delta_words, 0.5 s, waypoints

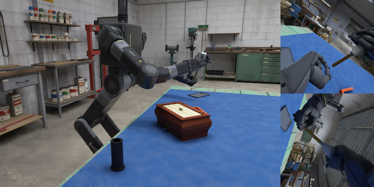R 430 132 1331, 95 11 28, -24 -29 92, 0, tips 19 67 115, 21 78 126, 5 43 122, -12 59 120, -28 64 108. L 354 269 1390, 20 31 -93, -98 0 -21, 0, tips 18 -41 106, 19 -53 107, 6 -45 63, -10 -43 56, -22 -42 51. Base. Camera 401, 0 24 97, 100 1 0

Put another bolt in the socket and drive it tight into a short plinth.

R right 0 tipaway 0t499518488i500495500m500493497r500500500l501501500 L right 1 up 7 near 1 open 1t501485491i504516486m500500500r500500500l500500500 B500500500
